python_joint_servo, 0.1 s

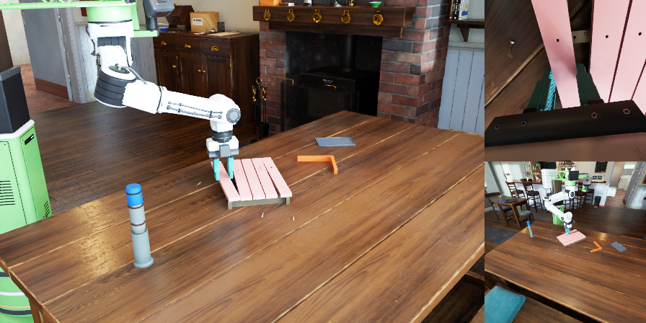R joints 86 85 -110 104 -100 72 -78, 672 -231 45, 0 1 -100, 99 15 0, 34. Torso joints 381. Base. Camera 640 -1607 625, 6 93 -36, 100 -8 -3
arm.servo_j([1.501, 1.487, -1.921, 1.813, -1.741, 1.252, -1.368])
arm.gripper.move(0.034)
torso.move(0.381)
base.move(0.000, 0.000, 0.000)

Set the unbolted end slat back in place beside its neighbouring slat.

arm.servo_j([1.503, 1.496, -1.913, 1.820, -1.732, 1.258, -1.367])
arm.gripper.move(0.000)
